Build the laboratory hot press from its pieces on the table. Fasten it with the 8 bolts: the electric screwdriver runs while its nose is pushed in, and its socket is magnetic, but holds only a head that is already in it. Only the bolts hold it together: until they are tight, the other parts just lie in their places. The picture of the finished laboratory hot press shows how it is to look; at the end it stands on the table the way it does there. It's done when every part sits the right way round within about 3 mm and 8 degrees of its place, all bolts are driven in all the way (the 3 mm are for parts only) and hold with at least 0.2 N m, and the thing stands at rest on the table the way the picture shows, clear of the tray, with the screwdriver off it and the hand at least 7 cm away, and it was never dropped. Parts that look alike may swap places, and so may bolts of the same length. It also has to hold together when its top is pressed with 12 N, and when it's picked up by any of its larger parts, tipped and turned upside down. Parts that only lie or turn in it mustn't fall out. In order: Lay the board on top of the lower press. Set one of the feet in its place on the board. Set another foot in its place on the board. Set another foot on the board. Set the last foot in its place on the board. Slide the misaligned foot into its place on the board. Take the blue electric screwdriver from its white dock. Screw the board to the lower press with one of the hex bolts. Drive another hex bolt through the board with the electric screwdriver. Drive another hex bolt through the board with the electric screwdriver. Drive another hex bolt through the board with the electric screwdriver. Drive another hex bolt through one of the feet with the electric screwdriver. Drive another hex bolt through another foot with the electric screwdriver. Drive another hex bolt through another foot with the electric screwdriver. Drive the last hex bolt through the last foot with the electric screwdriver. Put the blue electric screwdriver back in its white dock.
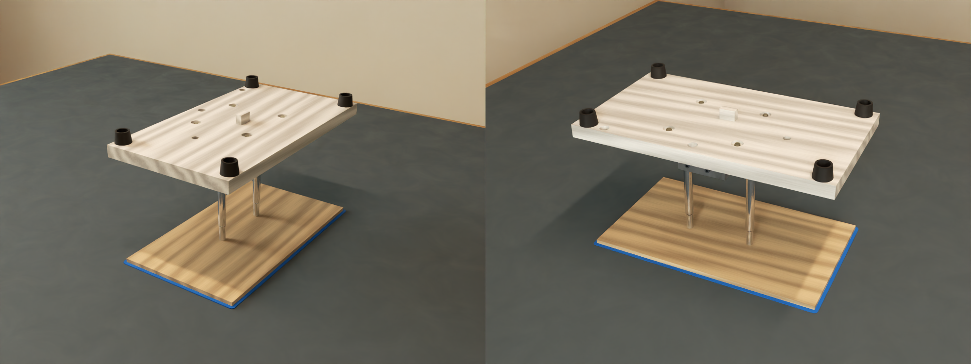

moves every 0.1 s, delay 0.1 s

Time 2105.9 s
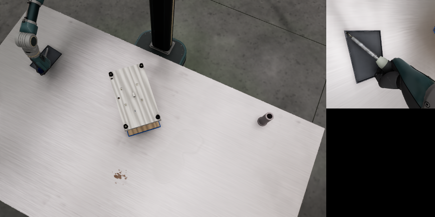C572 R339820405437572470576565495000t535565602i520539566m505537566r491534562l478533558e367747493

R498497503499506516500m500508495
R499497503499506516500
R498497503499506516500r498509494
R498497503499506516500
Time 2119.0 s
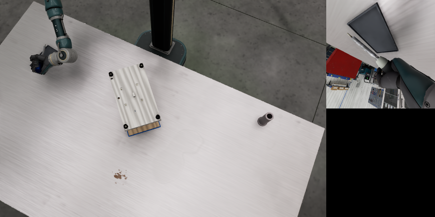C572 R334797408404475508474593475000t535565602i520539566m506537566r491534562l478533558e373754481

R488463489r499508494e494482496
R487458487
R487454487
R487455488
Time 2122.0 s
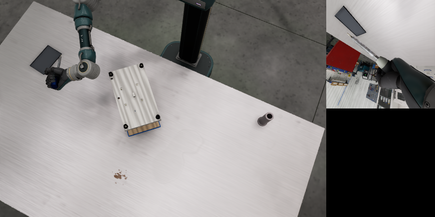C572 R379764371404475508473593475000t535565602i520539566m505537566r491533562l478533558e429740447

B501568499
Rm500508495 B501565499
B501560499
B500554499
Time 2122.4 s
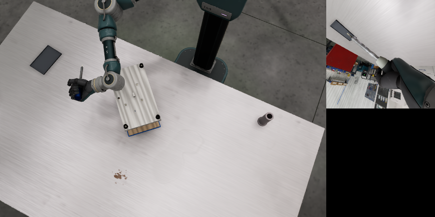C572 R404764359404475509473593475000t535565602i520539566m505537566r491533562l478533558e453740436

B500547500
B500539500
B501530499
Ri499506491 B500521499
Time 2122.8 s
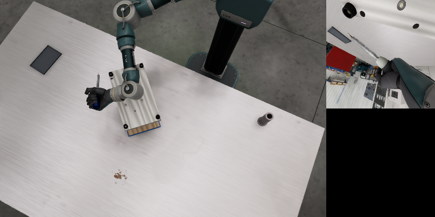C572 R421764350404475509473593475000t535565602i520539566m505537566r491533562l478533558e469740428

B500512500
hold
hold
hold
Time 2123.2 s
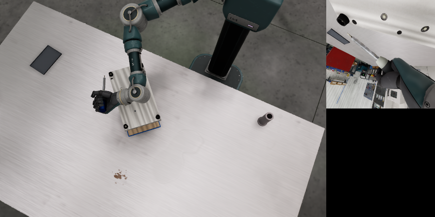C572 R424764349404475509473593475000t535565602i520539566m505537566r491533562l478533558e471740427

Ri500506491
hold
hold
Rr498509495
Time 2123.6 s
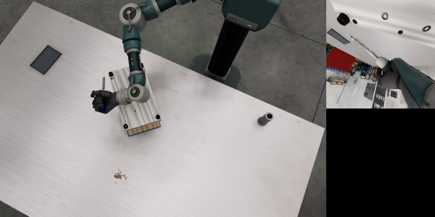C572 R424764349404475509473593475000t535565602i520539566m505537566r491533562l478533558e471740427

Ri501506491
hold
hold
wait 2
Rr499509494
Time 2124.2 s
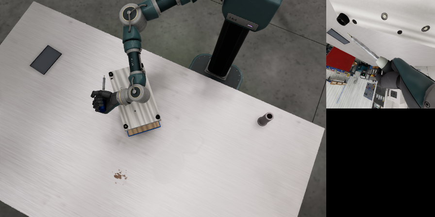C572 R424764349404475509473593475000t535565602i520539566m505537566r490534562l478533558e471740427

hold
hold
hold
hold
hold
hold
hold
Ri500506492
hold
hold
hold
Rr499509494
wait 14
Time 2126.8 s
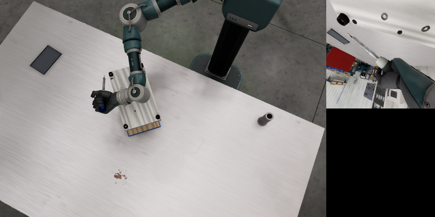C572 R424764349404475509473593475000t535565602i520539566m505537566r491534562l478533558e471740427

Ri500506491
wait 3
R502495500r499508494
R504488498498498498500
R508479494496496496500m500509495
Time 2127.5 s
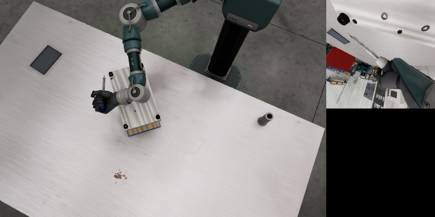C572 R425762348403476508474593474000t535565602i520539566m505537566r491533562l478533558e471739427

R513473489493492494500
R520470483489489491500
R526468478485485487500
R532469475482483485500
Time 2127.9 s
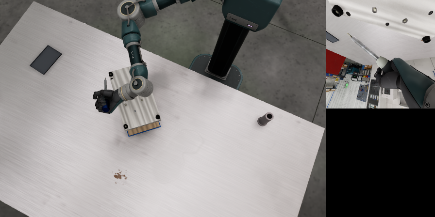C572 R431751341401488496491590458000t535565602i520539566m506537566r491533562l478533558e469735430

R537474475481482485500
R539480477481483485500
R540482481481483485500
R540484484481484485500
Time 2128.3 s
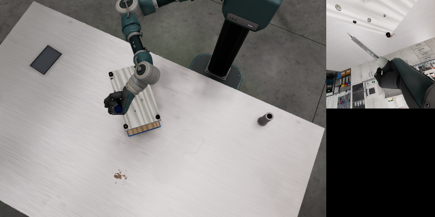C572 R447743330404505473522574436000t535565602i520539566m506537566r491533562l478533558e468735433

R539485488481484486500e496502515
R540487490482484486500
R541489493482484487500
R541493496482484487500
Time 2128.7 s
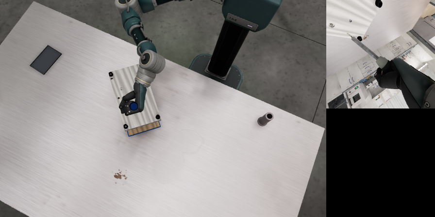C572 R463738324414512450549548428000t535565602i520539566m506537566r491533562l478533558e467737439

R541499499482485488500
R537505501484486489500
R532511503487488491500
R525512504490491493500
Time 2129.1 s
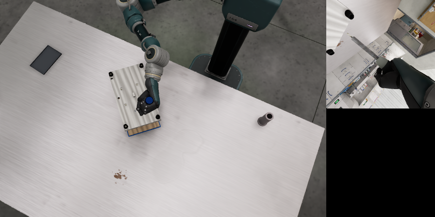C572 R479739324428510432569523431000t535565602i520539566m506537566r491533562l478533558e467743446

R519510503493493495500r499509495
R512506502496495497500
R507503501
hold
